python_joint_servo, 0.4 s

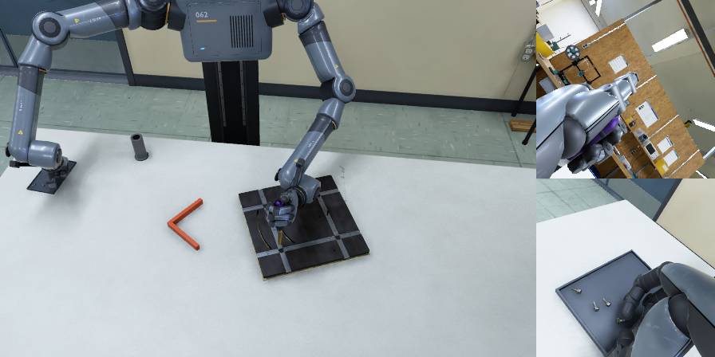R joints 64 83 -112 68 -78 73 -7, 378 -577 18, 14 -18 -97, -99 -10 -12, 2, tips 17 33 108, 25 59 109, 6 44 75, -13 40 67. L joints 29 32 -50 74 47 37 86, 677 69 199, 25 -93 27, -92 -32 -23, 0, tips 69 -94 79, 25 -47 84, 6 -35 71, -13 -36 71. Torso joints 659. Base. Camera 1411 43 1087, -69 5 -73, 7 100 0
right.servo_j([1.113, 1.444, -1.949, 1.194, -1.369, 1.269, -0.118])
right.gripper.move(0.002)
right.move_thumb(0.017, 0.033, 0.108)
right.move_index(0.025, 0.059, 0.109)
right.move_middle(0.006, 0.044, 0.075)
right.move_ring(-0.013, 0.040, 0.067)
left.servo_j([0.499, 0.559, -0.875, 1.300, 0.822, 0.649, 1.501])
left.gripper.move(0.000)
left.move_thumb(0.069, -0.094, 0.079)
left.move_index(0.025, -0.047, 0.084)
left.move_middle(0.006, -0.035, 0.071)
left.move_ring(-0.013, -0.036, 0.071)
torso.move(0.659)
base.move(0.000, 0.000, 0.000)

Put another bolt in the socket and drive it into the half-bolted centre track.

right.move_middle(0.006, 0.044, 0.074)
right.move_ring(-0.013, 0.040, 0.066)
left.servo_j([0.501, 0.555, -0.875, 1.298, 0.822, 0.647, 1.498])
left.move_thumb(0.067, -0.095, 0.079)
left.move_index(0.025, -0.046, 0.082)
left.move_middle(0.006, -0.037, 0.068)
left.move_ring(-0.013, -0.038, 0.068)
